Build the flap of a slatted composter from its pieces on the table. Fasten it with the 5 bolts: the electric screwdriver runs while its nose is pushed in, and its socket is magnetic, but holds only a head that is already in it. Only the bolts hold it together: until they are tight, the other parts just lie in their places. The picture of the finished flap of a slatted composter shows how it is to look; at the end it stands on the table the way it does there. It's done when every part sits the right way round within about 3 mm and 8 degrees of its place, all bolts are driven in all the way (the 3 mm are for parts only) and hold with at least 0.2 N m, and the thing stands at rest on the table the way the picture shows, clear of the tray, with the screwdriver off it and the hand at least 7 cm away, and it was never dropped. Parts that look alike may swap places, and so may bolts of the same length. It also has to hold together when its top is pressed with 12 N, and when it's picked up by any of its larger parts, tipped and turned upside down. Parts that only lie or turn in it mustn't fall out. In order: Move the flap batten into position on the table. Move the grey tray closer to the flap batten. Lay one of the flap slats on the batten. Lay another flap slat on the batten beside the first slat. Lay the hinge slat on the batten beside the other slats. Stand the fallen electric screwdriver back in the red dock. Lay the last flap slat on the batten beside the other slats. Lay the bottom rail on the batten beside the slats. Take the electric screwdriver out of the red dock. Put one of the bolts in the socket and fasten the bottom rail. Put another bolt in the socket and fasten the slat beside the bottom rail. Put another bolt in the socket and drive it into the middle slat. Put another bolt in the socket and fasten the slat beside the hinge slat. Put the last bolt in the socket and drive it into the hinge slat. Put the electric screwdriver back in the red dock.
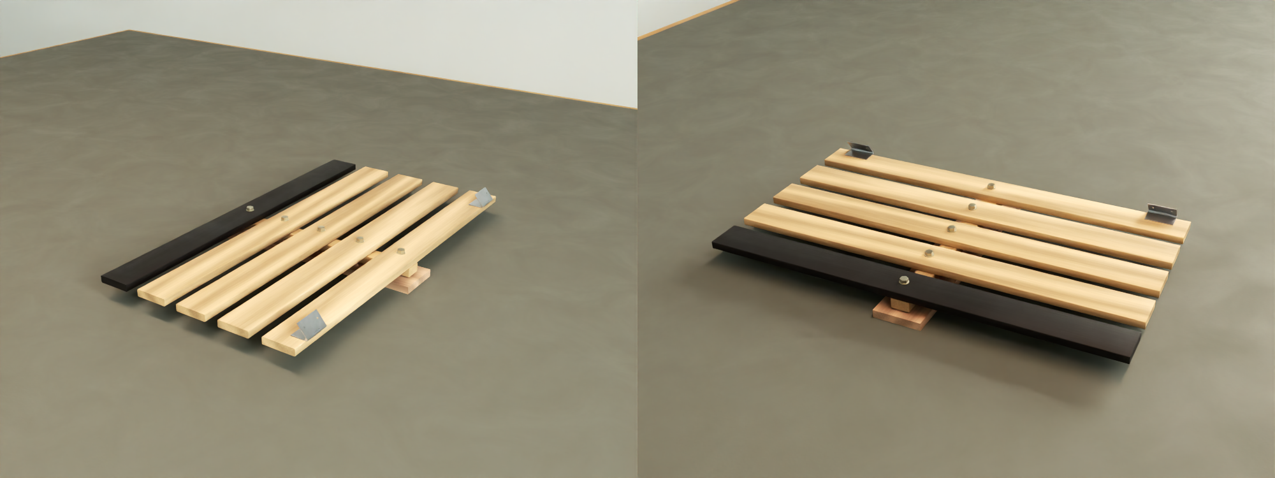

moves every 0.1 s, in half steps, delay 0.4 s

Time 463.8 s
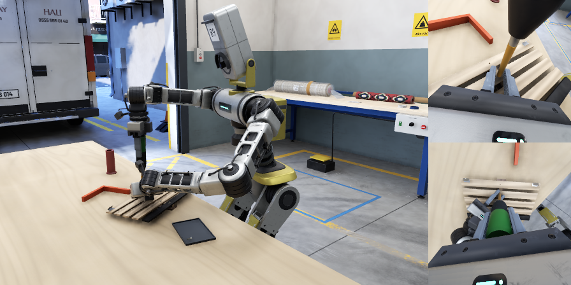C514 R432591568500600500514500599037e431543640 L431631570468555577593500538018e514590499

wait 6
R500504500
R500508500
R500510500
R500510500
R500510500
R500510500
R499510502
R499512502
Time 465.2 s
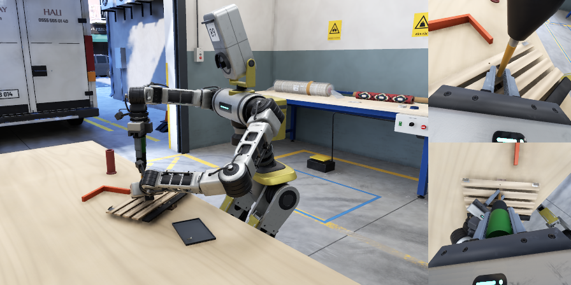C514 R432591568500600500514500599037e431543641 L431631570468555577593500538018e514590499

hold
R500512500
hold
R498512499
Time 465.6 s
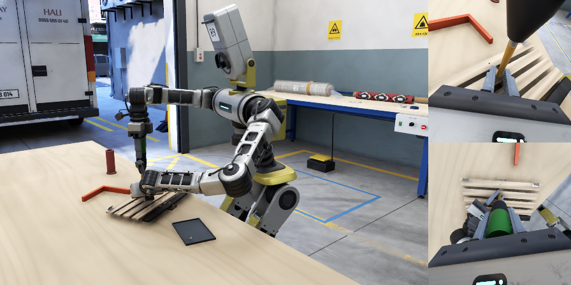C514 R432592568500600500514500599037e431544641 L431631570468555577593500538018e514590499

R498514499
hold
hold
hold
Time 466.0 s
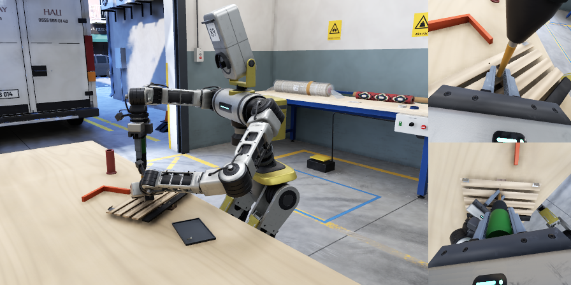C514 R432592568500600499514501599037e431544641 L431631570468555577593500538018e514590499

hold
hold
R499514502
hold
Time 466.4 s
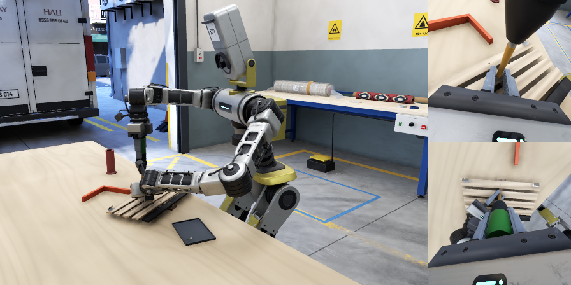C514 R432592568500600500514500599037e431544640 L431631570468555577593500538018e514590499

hold
hold
hold
hold
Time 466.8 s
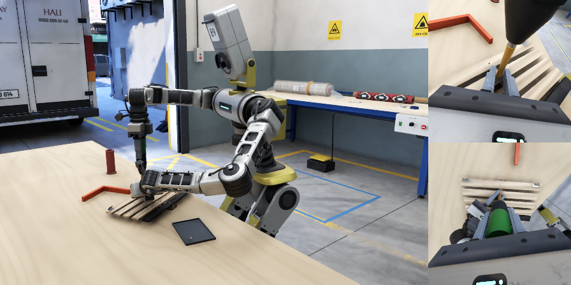C514 R432592568500600500514500599037e431544640 L431631570468555577593500538018e514590499

R500514500
hold
hold
hold
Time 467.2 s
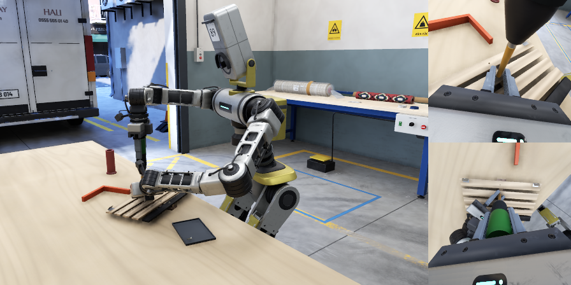C514 R432592568500600499514501599037e431544641 L431631570468555577593500538018e514590499

hold
R500514500
hold
hold
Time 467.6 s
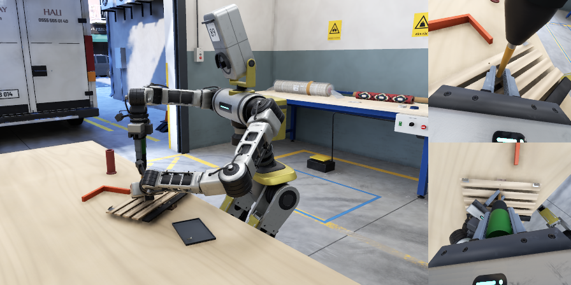C514 R432593568500600499514500599037e431544641 L431631570468555577593500538018e514590499

hold
R499514502
hold
hold
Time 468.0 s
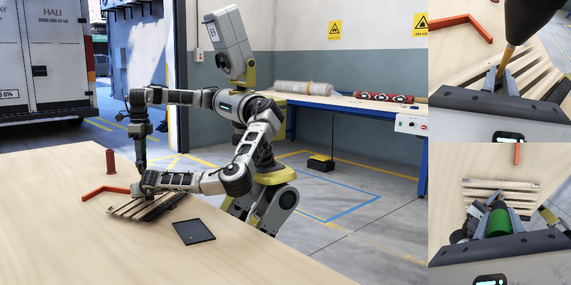C514 R432593568500600499514500599037e431544641 L431631570468555577593500538018e514590499

R498514499
hold
R500514500
hold
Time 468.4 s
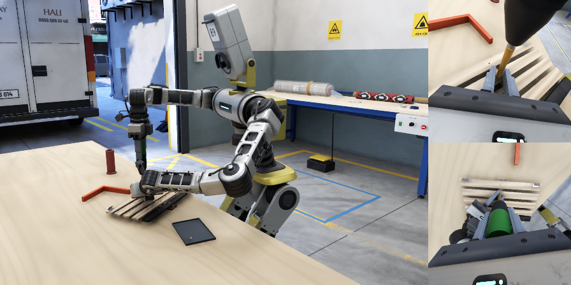C514 R432593568500600499514501599037e431544641 L431631570468555577593500538018e514590499

hold
hold
hold
hold
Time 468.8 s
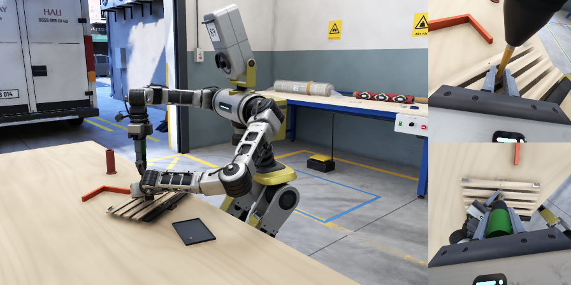C514 R432593568500600500514500599037e431544640 L431631570468555577593500538018e514590499

hold
hold
hold
hold
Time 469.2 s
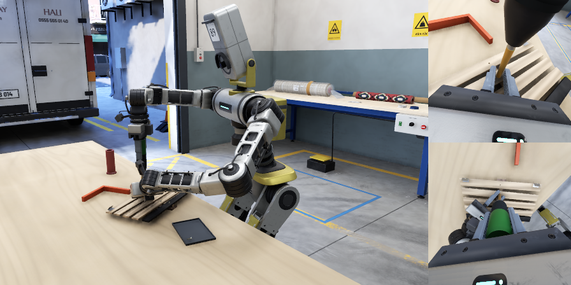C514 R432593568500600500513500599037e431544641 L431631570468555577593500538018e514590499

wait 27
R499510502
R499498502
R500484500
R500472500
R500458500 L504504495
R500458500 L510494482
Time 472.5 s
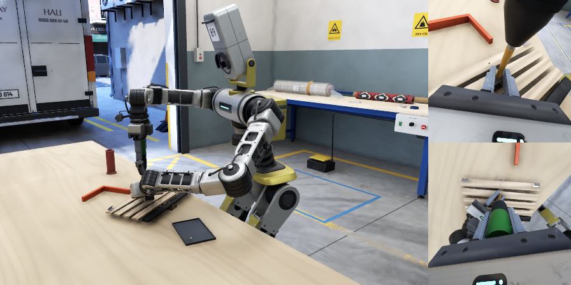C514 R432593568500600499514501599037e431544641 L431631570468555577593500538018e514590499

R500472500 L514482467497502500500
R500486500 L517466457497502500500
R496492505 L525462451496506499500
R485488516 L532474448490518500500
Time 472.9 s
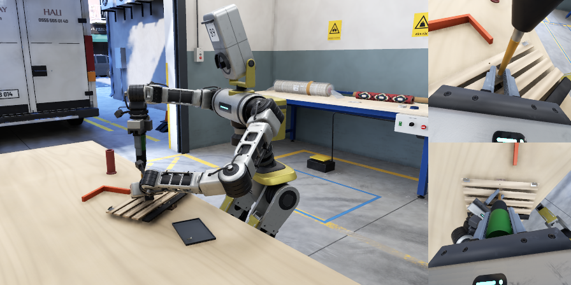C514 R432588568500600500514500599037e431542640 L431631570469555577593500538018e514590499

R469478532 L540490448482530500500
R450464552 L550504445476542501500
R440456564 L558512439470552502500
R437452568e496478556 L567516428465560502500
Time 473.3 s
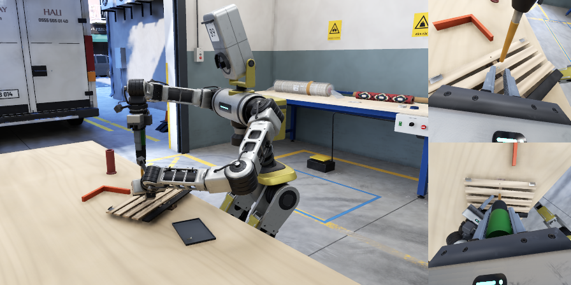C514 R431584569501600500514500599037e431540640 L435625561470557577593501536018e519586494

R442458561 L570518418460566501500
R456468547 L569518412459570506500
R472480528 L568518411460572511500
R487488513 L567516408463572517500
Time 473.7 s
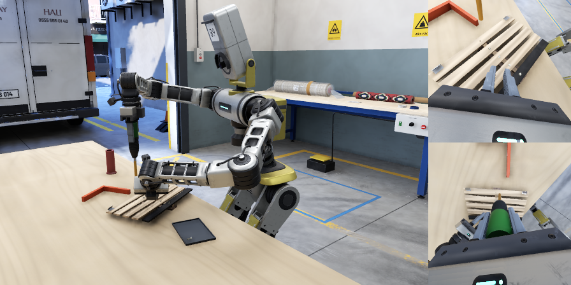C514 R422578579500600500514500599037e430538649 L445625549491569572600505507018e519580491

L565516408467570522503
R500498500 L559516412470568527500
L553512416473566530496
L546508424476560527500
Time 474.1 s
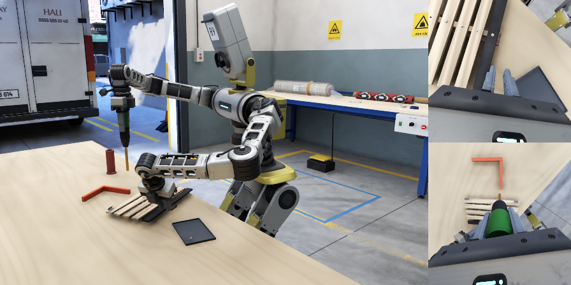C514 R412571589501600500514500599037e430536657 L459628531517587547590506458018e520574489

L542506436480552522500
L533502450485542519500
L527502460489534514500
L520502472491524511500
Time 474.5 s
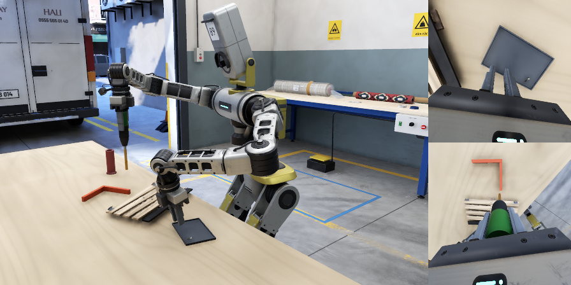C514 R412571589500600500514500599037e430535657 L472631512514597517558506418015e533569484

L511500483495514506500
L504500493497506503500
hold
hold
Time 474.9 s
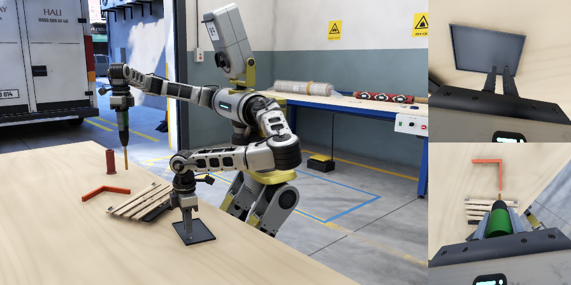C514 R412571589500600500514500599037e430535657 L479632501503600502528501404015e546564482

hold
hold
hold
hold
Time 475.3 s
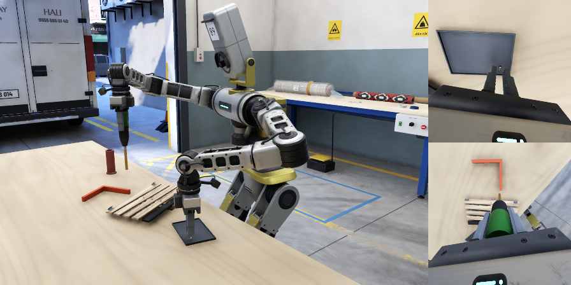C514 R412571589500600500514500599037e430535657 L480632498500600500521500402015e549563482

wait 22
L501508498
L501520498500498500500
L500524500
L499520502
L500512500
L501508498
hold
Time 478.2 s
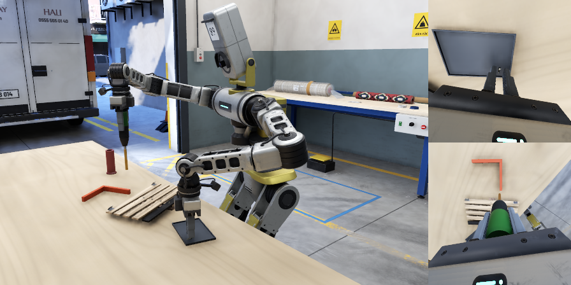C514 R412571589500600500514500599037e430535657 L480634498500600500522500402015e549563482

L500502500
hold
hold
hold
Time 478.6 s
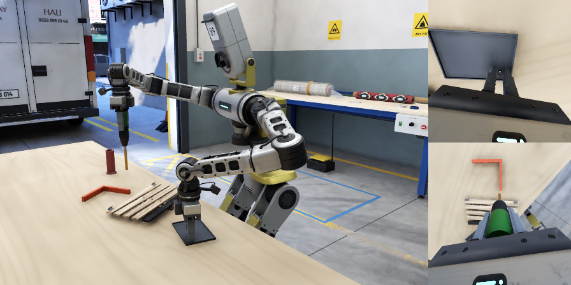C514 R412571589500600500514500599037e430535657 L480637498500600500522500402015e548564482

hold
hold
hold
L500500500502500501485
hold
L501500498500500500500
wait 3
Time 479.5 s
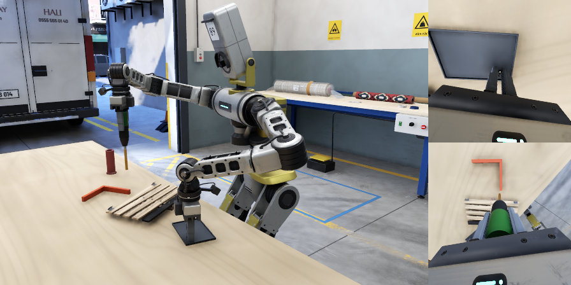C514 R412571589500600500514500599037e430535657 L480637498500600500522500402006e549564482

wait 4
L503498503
L509496508
L512496510
L512500510
L509502508500500500514
L505502504500500500508
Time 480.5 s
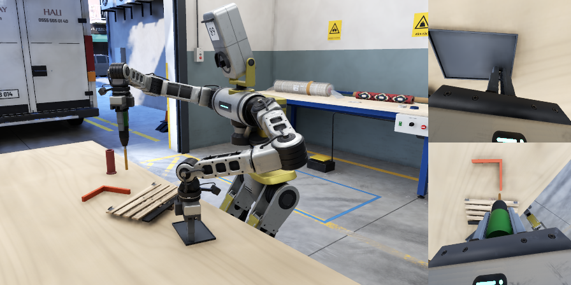C514 R412571589500600500514500599037e430535657 L481637498500600500522500402006e549564482

hold
hold
L497500500
L490500500
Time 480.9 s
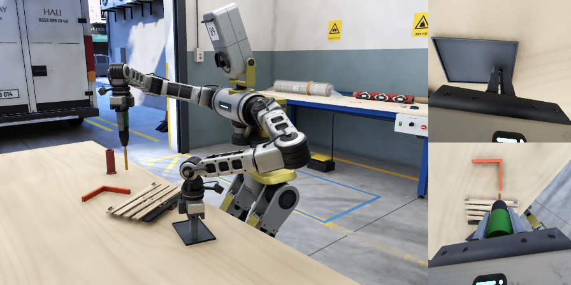C514 R412571589500600500514500599037e430535657 L483637500500600500522500402006e551564482

L484500497
L484500497500500500503
L488500496
L494502498500500500495
L498502499
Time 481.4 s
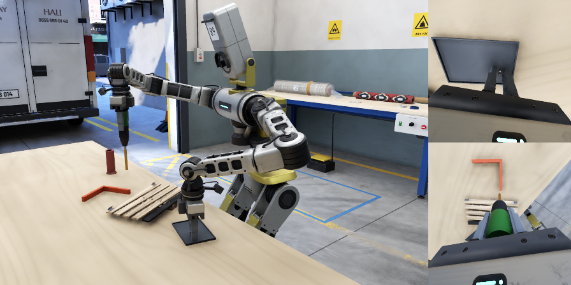C514 R412571589500600500514500599037e430535657 L482637500500600500522500402014e550564482

hold
hold
hold
hold
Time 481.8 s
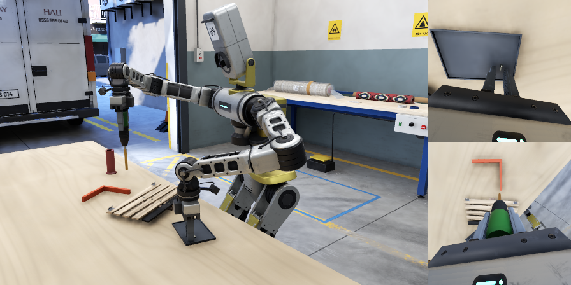C514 R412571589500600500514500599037e430535657 L480637499500600500522500402012e548565482

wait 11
L500502500500500500488
hold
hold
hold
hold
hold
hold
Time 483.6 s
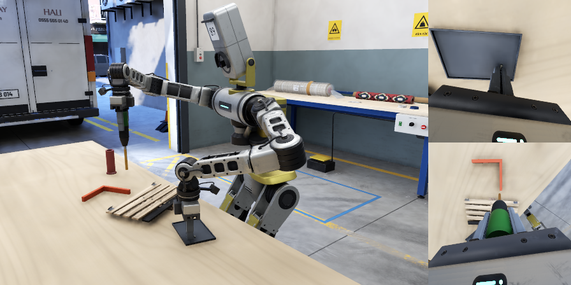C514 R412571589500600500514500599037e430535657 L480637499500600500522500402002e548565482

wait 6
L500500500
L500488500
L497468503501498498500
L489460517505490494500e480490496
L477468538511480486500
L463478558518468478500
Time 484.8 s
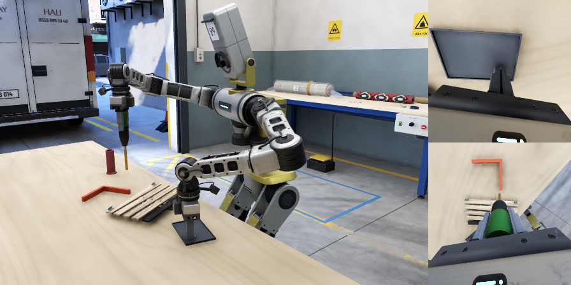C514 R412571589500600500514500599037e430535657 L480637499500600500522500402002e548565482

L452486572521460471500
L445492584525454466500
L438496592528450466500
L436494595528448466500
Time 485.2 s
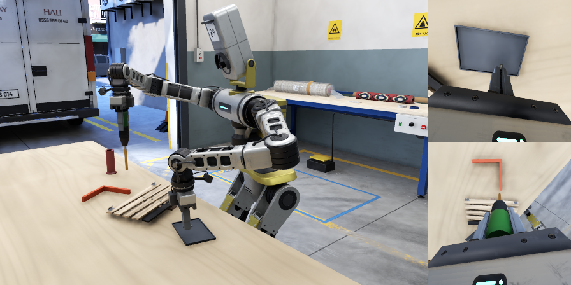C514 R412571589500600500514500599037e430536657 L476630505507600506532504405002e543564482

L436492595529448467500
L433490595531448471500e430524541
L429490594534448474500
L426490594538448479500
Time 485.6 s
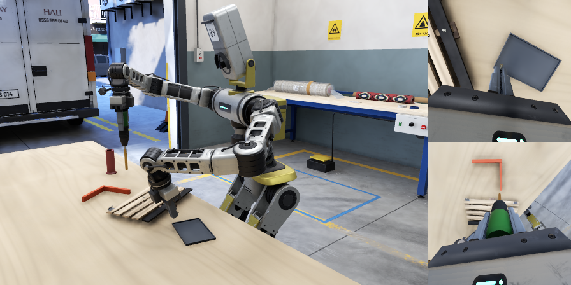C514 R412571589500600500514500599037e430536657 L464628523525592530564508424002e523570487

L426490594541448487500
L423490595543448494500
L421492593544448497500e493546531
L420490592545448498500
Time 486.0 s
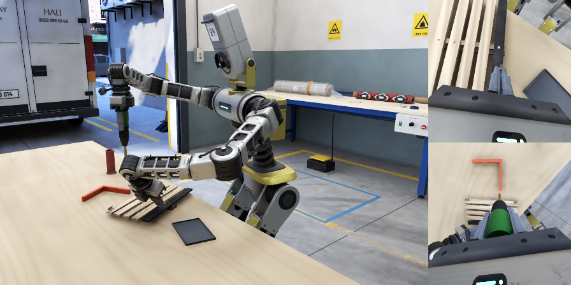C514 R412571589500600500514500599037e430536657 L450626543526576560589505455002e507576496

L419486586544446500500
L424484577541450500500
L434486568538456500500
L445490558530464501500
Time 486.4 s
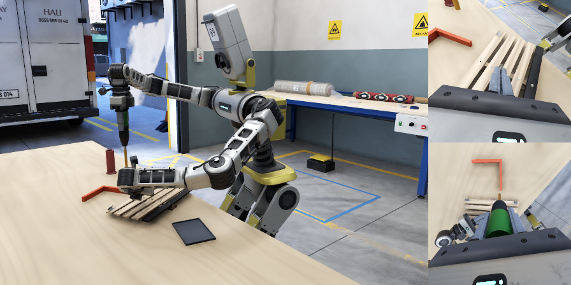C514 R412571589500600500514500599037e430536657 L433624564503551586599507492002e503586504

L456494551522474502500
L468494546512484502500e491514526
L478494539504492501500
L490494525
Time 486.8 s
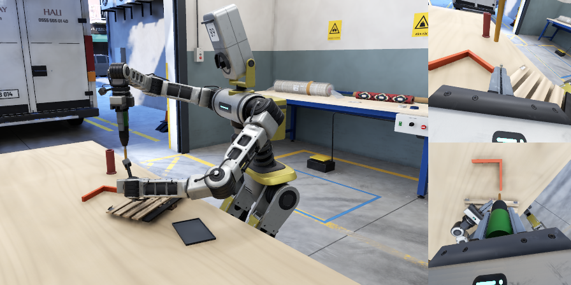C514 R412571589500600500514500599037e430536657 L418621580473524593596502527002e503597512

L497498510
hold
L500500500
hold
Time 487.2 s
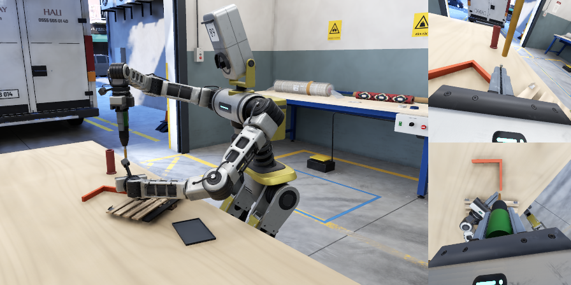C514 R412571589500600500514500599037e430536657 L412620589464516592593500537002e501601519

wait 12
R500502500
R500512500
R498516499
R498510499
R500504500 L500498500
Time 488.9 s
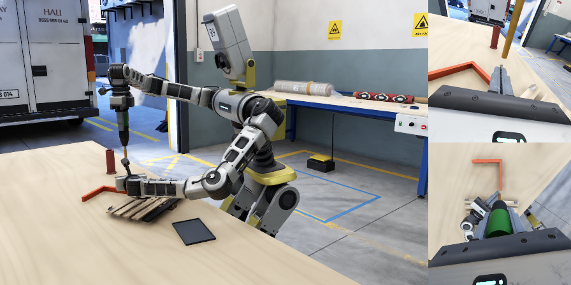C514 R412571589500600500514500599037e430536657 L412620590464517592593500537002e501601519

R502502501
R500502500500504500500
R500500500500512500500e502494501
R500500500500528500500
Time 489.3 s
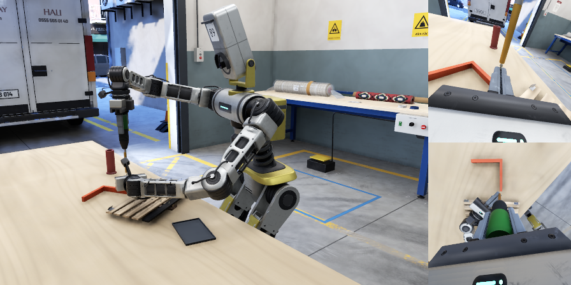C514 R412574589500600500514500599037e430537657 L412620590464517592593500537002e501601519

R502500501500550500500
R500500500500570500500
R498498499500584500500
R500498497500576500500e502490501
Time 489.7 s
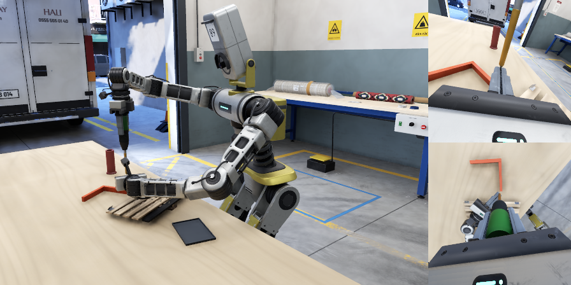C514 R412575589500600500520500598037e430537657 L412620590464517592593500537002e501601519

R501498498499552502500
R503498500499512502500
R501500498500466500500
R501498498500430500500
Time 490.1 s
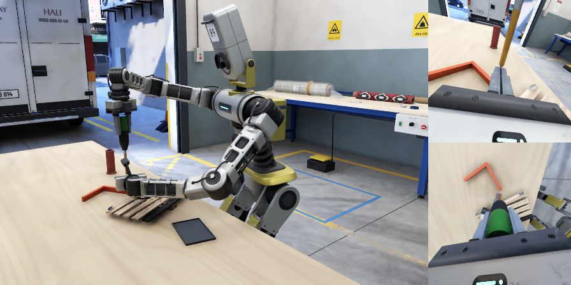C514 R411575589501600500567499575037e430537657 L412620589463517592593500537002e501601519

R501498498498414499500
R502498501497410500500
R499498502498410499500e500502503
R500500500500410500500
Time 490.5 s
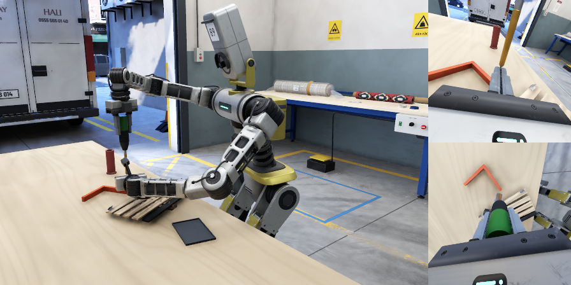C514 R412575589500600501564499577037e430536657 L412620590464517592593500537002e501600519

R500498500500410500500
R501498498500414500500
R501498498500424500500
R501498498500456500500
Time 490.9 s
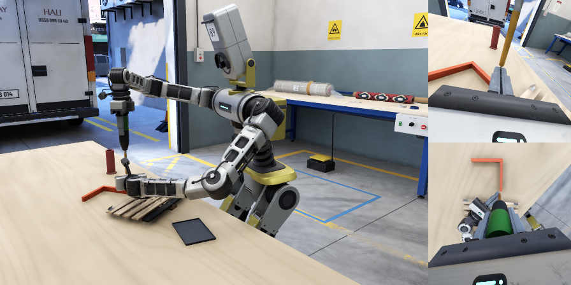C514 R412575589501600500504500600037e430538657 L412620590463517592593500537002e501600519

R501498498500508500500e502494501
R500498500500554500500
R500498500500576500500
R500498500500578500500
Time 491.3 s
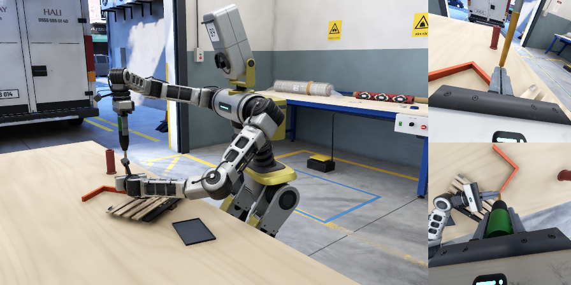C514 R412575589500600501449499586037e429539656 L412620590463517592593500537001e501600519

R499498502499568502500e501492506
R499498502499550502500
R499496502500526500500
R500498500
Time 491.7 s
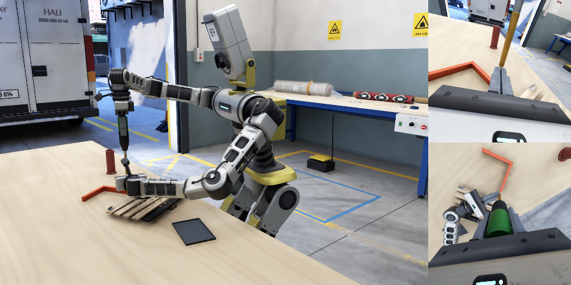C514 R412575589500600501485499599037e429538656 L412620590464517592593500537002e501601519

hold
hold
hold
hold
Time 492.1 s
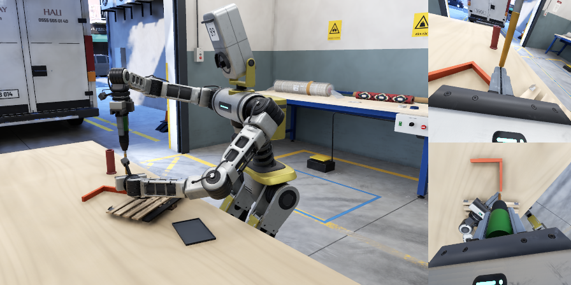C514 R411575589501600500515500599037e430537657 L412620590464517592593500537002e501600520

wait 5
L500502500500500500516
hold
hold
hold
hold
